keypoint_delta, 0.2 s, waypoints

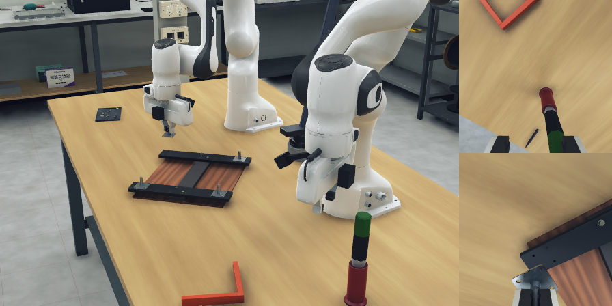R -206 681 1831, -1 100 2, 72 2 -69, 7. L 181 550 1061, -1 100 0, 52 0 85, 50. Camera 789, 0 39 92, 100 1 0

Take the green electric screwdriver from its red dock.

R502518489508501491497499500 L545489496496499505507501499
